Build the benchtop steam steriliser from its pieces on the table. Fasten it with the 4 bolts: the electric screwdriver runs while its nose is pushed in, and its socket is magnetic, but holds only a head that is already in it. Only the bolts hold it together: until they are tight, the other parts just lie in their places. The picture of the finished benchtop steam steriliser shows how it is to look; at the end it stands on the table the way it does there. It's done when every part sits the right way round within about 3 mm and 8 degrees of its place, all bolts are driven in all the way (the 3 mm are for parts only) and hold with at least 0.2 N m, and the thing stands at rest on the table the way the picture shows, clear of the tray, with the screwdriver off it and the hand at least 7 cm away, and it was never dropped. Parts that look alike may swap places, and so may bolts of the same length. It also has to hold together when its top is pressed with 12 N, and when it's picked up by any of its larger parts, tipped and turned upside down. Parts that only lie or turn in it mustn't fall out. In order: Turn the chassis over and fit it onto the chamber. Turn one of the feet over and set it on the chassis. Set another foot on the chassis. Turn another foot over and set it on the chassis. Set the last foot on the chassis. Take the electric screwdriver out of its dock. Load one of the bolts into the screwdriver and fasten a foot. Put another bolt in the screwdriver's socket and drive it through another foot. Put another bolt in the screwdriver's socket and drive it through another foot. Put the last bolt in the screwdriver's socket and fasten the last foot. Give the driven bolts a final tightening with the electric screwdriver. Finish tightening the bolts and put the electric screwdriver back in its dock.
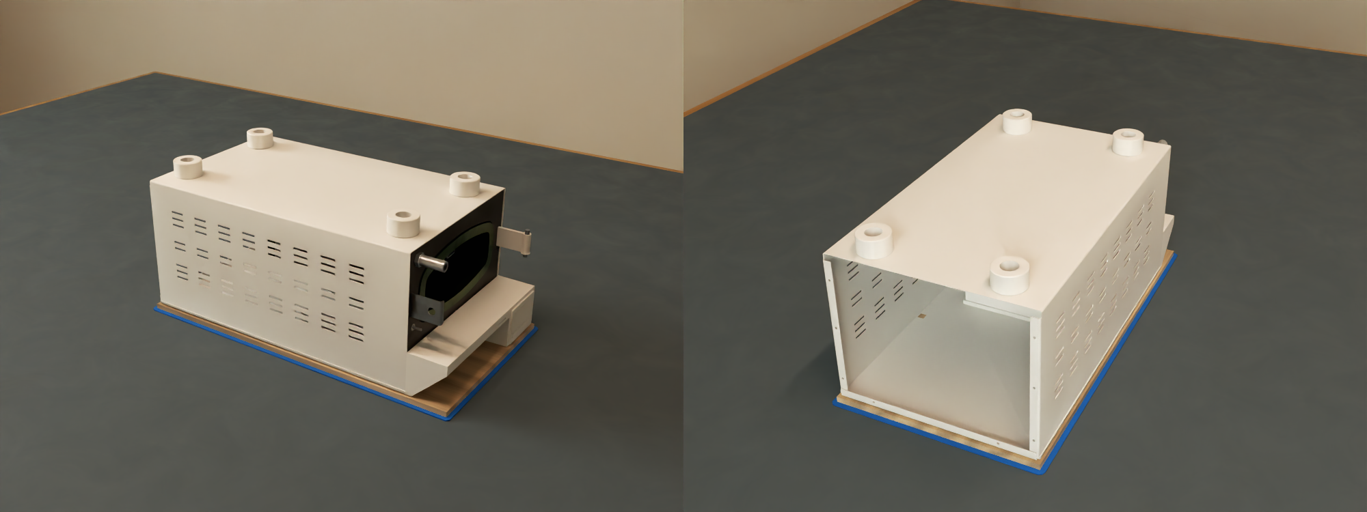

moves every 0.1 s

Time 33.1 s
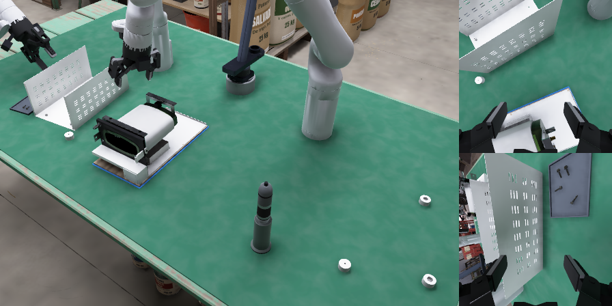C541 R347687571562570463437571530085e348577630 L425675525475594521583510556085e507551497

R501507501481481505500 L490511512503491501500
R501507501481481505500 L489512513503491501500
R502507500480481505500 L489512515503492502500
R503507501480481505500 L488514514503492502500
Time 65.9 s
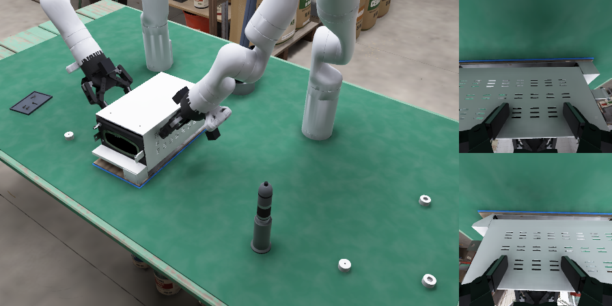C541 R418685504551577462555504583085e374557579 L457684481446578532446497416085e542554454

R509502494501499497500 L491501505502501500500
R510503494 L491502505
R510503495 L491501506
R510502496500499499500 L492501507
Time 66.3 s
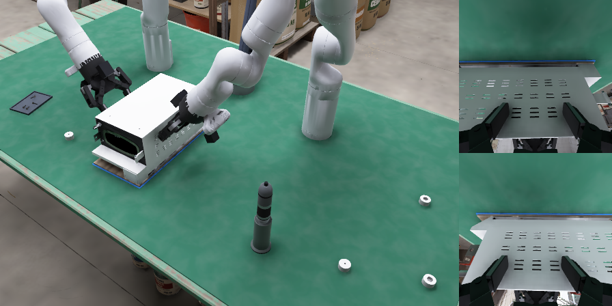C541 R417687503552577463555502583085e373558578 L457685480447578533445498416085e540555454

R511502496500499498500 L493500507
R512502497 L494501507
R510500497501499500500 L493501508501500502500
L492500508502500502500
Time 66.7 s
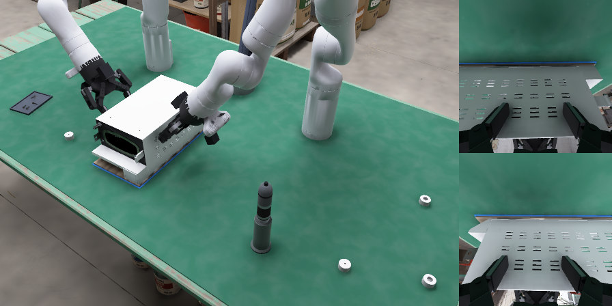C541 R417688504552577464555502583085e372559577 L457687481447578533445498416085e541557451

R511498497500499499500 L493498507501501500500
R512499497499499498500 L494497507
R510498497 L493498508501500501500
R510498497500498499500
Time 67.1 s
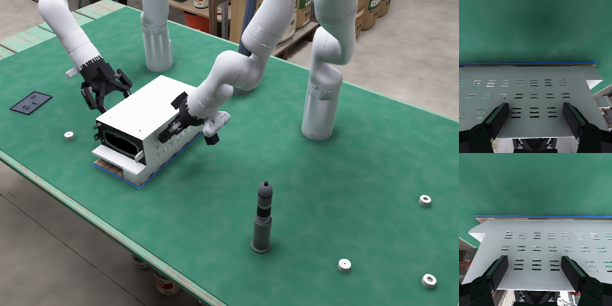C541 R417688504552577464555502583085e372559577 L457687481447578533445499416085e541557451

R511499497500499498500 L493498507500501501500
L494497507500501500500
R510498497500499499500 L493498508501500501500
R510497497
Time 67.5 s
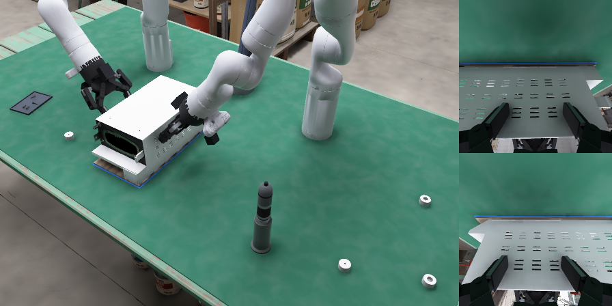C541 R417688504552577464555502583085e372559576 L457687481447578533446498416085e541557451

R512498497 L494498507501501501500
R512499497499499498500
R511498497500498499500 L493498508
R510498497 L492499508501500501500
